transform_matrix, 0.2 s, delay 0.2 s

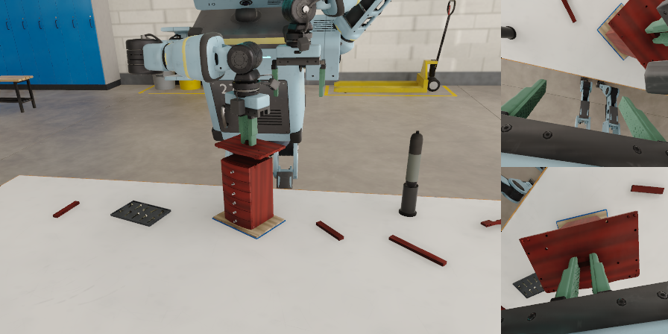R 471 72 234, -1 0 -100, 51 86 0, 17. L 356 190 334, 0 0 -100, 0 -100 0, 110. Base. Camera 1452 287 575, -90 -20 -38, -20 98 -4
right matrix: -0.858 0.514 -0.007 0.471 0.514 0.858 -0.001 0.072 0.006 -0.005 -1.000 0.234; gripper: 0.017
left matrix: 1.000 0.001 0.001 0.356 0.001 -1.000 0.003 0.190 0.001 -0.003 -1.000 0.334; gripper: 0.110
base: 0.000 0.000 0.000

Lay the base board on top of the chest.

right matrix: -0.858 0.513 -0.007 0.475 0.513 0.858 -0.001 0.069 0.006 -0.004 -1.000 0.227; gripper: 0.000
left matrix: 1.000 0.001 0.001 0.356 0.001 -1.000 0.002 0.190 0.001 -0.002 -1.000 0.334
